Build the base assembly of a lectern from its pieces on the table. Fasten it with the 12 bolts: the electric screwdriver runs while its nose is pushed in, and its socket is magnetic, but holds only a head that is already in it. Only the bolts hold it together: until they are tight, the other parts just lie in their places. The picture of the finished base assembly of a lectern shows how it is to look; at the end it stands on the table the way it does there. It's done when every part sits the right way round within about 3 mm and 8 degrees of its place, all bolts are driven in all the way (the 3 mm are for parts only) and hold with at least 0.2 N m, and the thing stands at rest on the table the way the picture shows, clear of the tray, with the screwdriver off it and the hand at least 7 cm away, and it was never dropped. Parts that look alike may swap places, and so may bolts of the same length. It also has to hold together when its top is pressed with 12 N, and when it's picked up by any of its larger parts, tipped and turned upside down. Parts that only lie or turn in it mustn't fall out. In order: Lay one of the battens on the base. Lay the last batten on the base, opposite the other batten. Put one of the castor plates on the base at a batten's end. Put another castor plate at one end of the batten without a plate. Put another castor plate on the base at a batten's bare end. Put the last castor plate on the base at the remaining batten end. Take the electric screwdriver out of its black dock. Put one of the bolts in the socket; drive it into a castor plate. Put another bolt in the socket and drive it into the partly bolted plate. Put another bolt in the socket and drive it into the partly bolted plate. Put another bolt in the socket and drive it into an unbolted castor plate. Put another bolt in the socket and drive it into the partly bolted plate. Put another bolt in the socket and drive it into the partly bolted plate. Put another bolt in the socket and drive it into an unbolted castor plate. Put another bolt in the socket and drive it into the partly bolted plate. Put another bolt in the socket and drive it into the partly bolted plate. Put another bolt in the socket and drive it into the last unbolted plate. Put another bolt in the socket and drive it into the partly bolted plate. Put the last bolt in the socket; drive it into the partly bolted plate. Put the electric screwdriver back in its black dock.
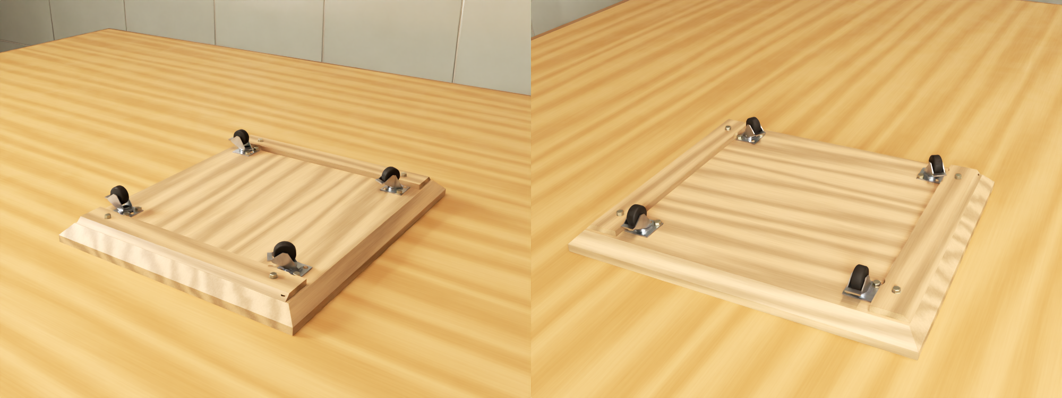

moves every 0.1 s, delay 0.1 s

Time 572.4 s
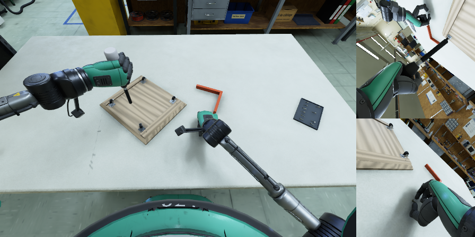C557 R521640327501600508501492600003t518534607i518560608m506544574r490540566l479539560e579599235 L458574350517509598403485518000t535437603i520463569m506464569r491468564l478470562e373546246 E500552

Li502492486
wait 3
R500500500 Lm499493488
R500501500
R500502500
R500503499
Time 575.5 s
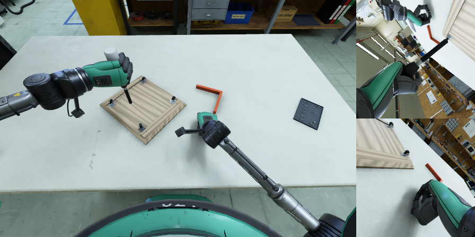C557 R521642328500600508501492600000t518540604i519554606m506544566r490542559l478541554e578599235 L458574350517509598403485518000t535437603i520463569m506464569r491468564l478470562e373547246 E500552

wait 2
Re461512472 Lm499493488l501490487
R500502499
R501499498t500502500i500498499
R501496499 Lm500493488l500491487
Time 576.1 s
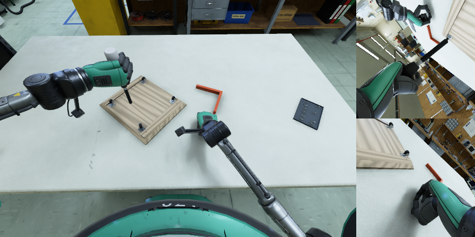C557 R521642328500600508501492600000t518540604i519554607m506545567r490542559l478541554e569602228 L458574350517509598403485518000t535437603i520463569m505464569r491468564l479470562e373547246 E500552

R501493500i501497499
R500492500t501503499i501496498m500500499l501500499 Li502492486
Rr500500499
R500498500t501505498i501495497m500500498r499501498l500501498 Ll499491487
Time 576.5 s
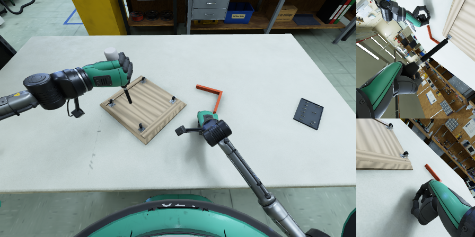C557 R521639328500600508501492600000t518540605i519553607m506545566r490542559l479541554e569602229 L458574350517509598403485518000t535437603i520463569m505464569r491468564l479470562e373547246 E500552

Rm500500498
Rm500500498r500501498l500501498
hold
hold
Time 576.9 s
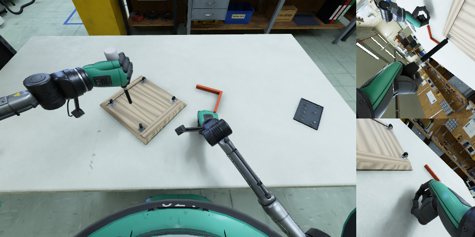C557 R522639328501600508501492600000t518541605i520554607m506545563r490543556l478542551e569602229 L458574350517509598403485518000t535437603i520463569m505464569r491468564l478470562e373547246 E500552

Rm500501499
Li501492486
R500499500
R500496500 L506499498500501498500
R499493500 L514499496500502494500
R500489499500500501500 L524499493500503490500
R502484499500500503500 L532498491501504487500m501493488
